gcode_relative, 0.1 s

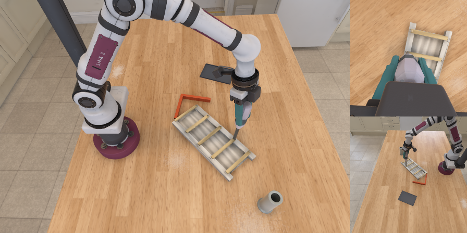R 450 -12 927, 15 -14 -98, -68 -74 0, 33. Camera 282 -392 1489, -7 57 -82, 100 3 -6

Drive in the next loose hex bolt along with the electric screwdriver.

G91 G1 X0.0 Y0.0 Z-0.9 A0.0 B0.0 C0.0 S23.0
